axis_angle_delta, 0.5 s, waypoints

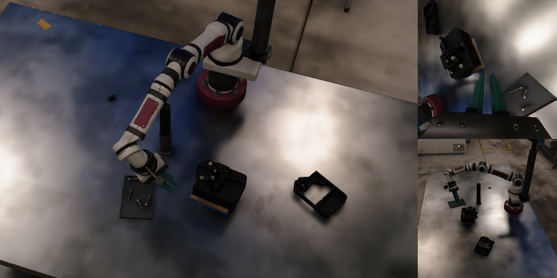R 485 -18 96, -24 43 -87, 69 -56 -46, 12. Camera 1371 277 1568, -59 -13 -80, -29 96 5

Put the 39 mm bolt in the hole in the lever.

position: 2.4 -4.5 -3.0; rotation: -0.63 0.09 -0.77 33.8
